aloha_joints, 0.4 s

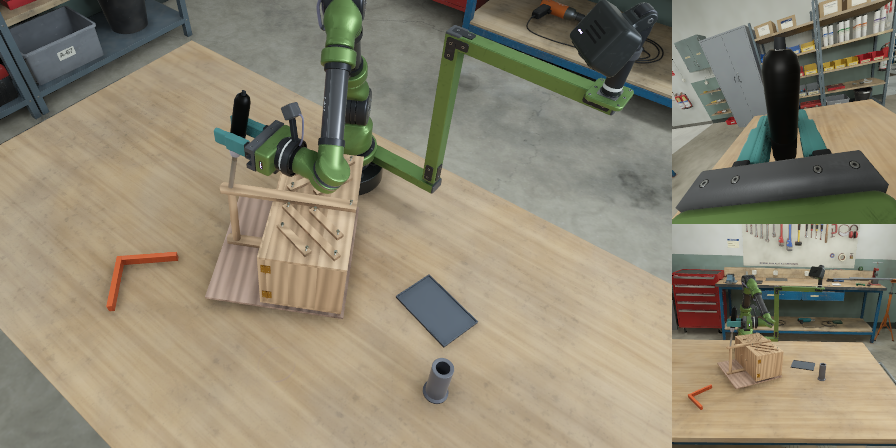R joints -27 12 5 120 -129 139 -96, 322 -39 1089, 15 -99 2, -99 -15 -4, 38. Camera 813 622 1745, -50 -41 -76, -63 77 0
[-0.476, 0.212, 0.080, 2.101, -2.243, 2.424, -1.676, 0.41]

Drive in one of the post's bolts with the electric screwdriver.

[-0.477, 0.220, 0.090, 2.101, -2.212, 2.418, -1.692, 0.01]
